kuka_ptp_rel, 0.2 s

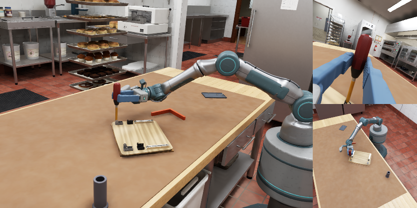R joints -23 61 66 123 61 43, 761 505 158, 33 94 8, 95 -33 0, 30. Torso joints 6. Base. Camera -102 1409 609, 53 -77 -36, -81 -59 7

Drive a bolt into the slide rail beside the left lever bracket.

PTP_REL {A1 0.42, A2 -2.34, A3 1.25, A4 -2.39, A5 -0.44, A6 0.63}
GRIP(0.4)
